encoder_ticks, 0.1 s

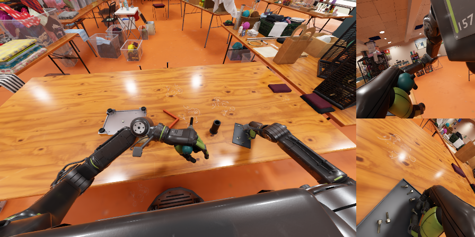R joints -18 58 2 108 28 -56 48, 394 -466 -1, 0 0 -100, 91 -41 0, 4, tips 18 33 106, 18 61 108, 7 44 74, -10 40 66, -21 39 59. L joints 35 22 -54 117 102 -58 -30, 230 -103 205, -46 -53 -72, 5 79 -61, 20, tips 15 -22 125, 15 -71 125, 6 -44 74, -9 -37 71, -22 -33 68. Torso joints 407. Base. Head -8 52. Camera 96 -12 609, 61 -8 -79, -14 -99 0
1841,2705,2074,3273,2369,1413,2592,4,18,33,106,18,61,108,7,44,74,-10,40,66,-21,39,59,2443,2300,1434,3379,3205,1387,1702,20,15,-22,125,15,-71,125,6,-44,74,-9,-37,71,-22,-33,68,407,0,0,2048,1959,2637

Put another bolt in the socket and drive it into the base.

1844,2701,2069,3268,2367,1418,2590,5,18,33,106,17,62,109,7,44,74,-10,40,65,-21,39,59,2446,2300,1433,3380,3202,1387,1704,20,15,-23,124,15,-71,125,6,-44,72,-10,-43,60,-22,-41,52,407,0,0,2048,1959,2637
